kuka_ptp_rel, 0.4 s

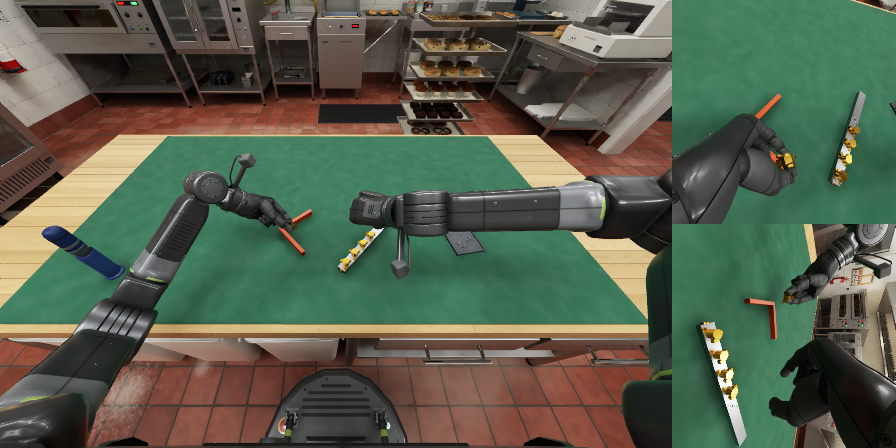R joints 99 42 -107 123 38 -50 17, 487 -85 162, 58 -22 -78, 30 95 -5, 19, tips 14 23 124, 15 70 125, 6 44 74, -10 40 66, -21 39 59. L joints 41 32 -25 93 68 -84 56, 508 131 117, -34 -72 -60, -86 -1 50, 6, tips 15 -32 124, 15 -62 125, 7 -45 63, -10 -43 56, -22 -42 51. Torso joints 265. Base. Head 0 46. Camera 104 0 592, 65 0 -76, 0 -100 0

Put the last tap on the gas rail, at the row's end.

R: PTP_REL {A1 4.56, A2 -2.37, A3 -5.28, A4 4.16, A5 -4.16, A6 4.70, A7 -17.26}
R: GRIP(19.0)
L: PTP_REL {A1 10.36, A2 -11.95, A3 -4.88, A4 -15.70, A5 3.17, A6 -7.50, A7 5.34}
L: GRIP(0.0)
